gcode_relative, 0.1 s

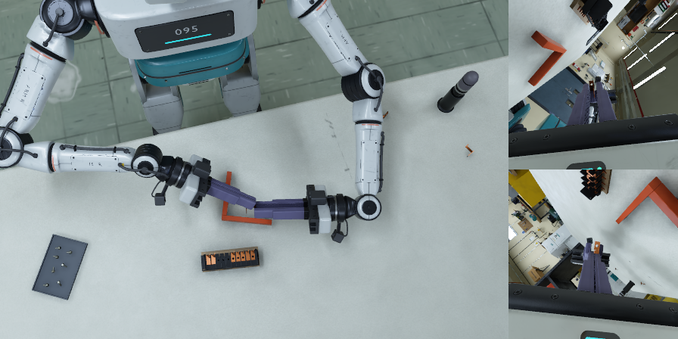R 481 59 142, 48 80 -37, -78 19 -60, 0. L 500 79 123, -21 -98 -4, 77 -19 60, 14. Base. Camera 727 7 1278, -27 7 -96, 22 97 1

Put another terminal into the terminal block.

T2 G91 G1 X0.6 Y1.9 Z0.1
